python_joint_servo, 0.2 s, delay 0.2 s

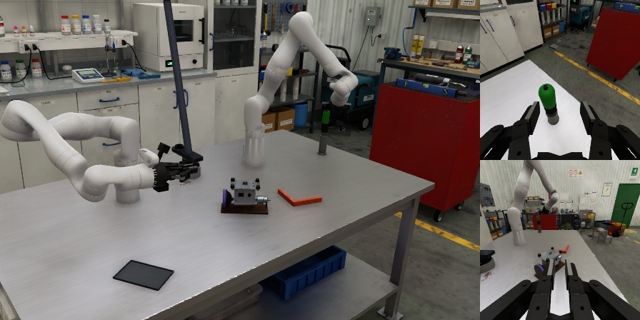R joints -71 74 -66 99 -18 68 115, 449 -300 252, 0 100 -9, 100 0 0, 16. L joints -19 26 15 113 52 69 45, 216 703 253, -59 57 -57, 69 72 0, 62. Camera 1560 -1043 804, -71 61 -36, 64 77 4
right.servo_j([-1.241, 1.288, -1.156, 1.729, -0.313, 1.192, 2.009])
right.gripper.move(0.016)
left.servo_j([-0.340, 0.457, 0.257, 1.975, 0.910, 1.196, 0.790])
left.gripper.move(0.062)

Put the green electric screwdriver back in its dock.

finish()
